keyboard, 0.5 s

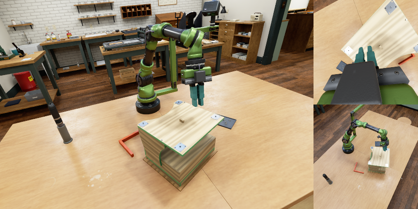R 123 306 520, 4 96 -28, -99 -1 -17, 12. Camera 1350, -4 50 86, 100 9 0

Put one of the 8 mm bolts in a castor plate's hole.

> d54 f29 w94 i5 q26 j2
